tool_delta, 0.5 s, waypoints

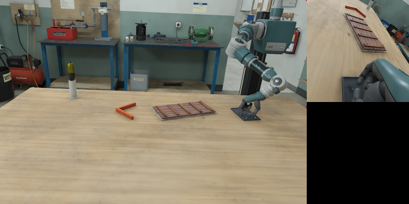R 512 512 1094, -11 99 -12, -93 -6 35, 0, tips 17 36 106, 18 58 108, 6 44 74, -10 40 66, -21 39 60. Base. Camera 527, 2 38 92, 100 -4 0

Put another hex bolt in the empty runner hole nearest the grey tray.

R510498507499500500501t500500500i500500500m500500499r500500499l500500500
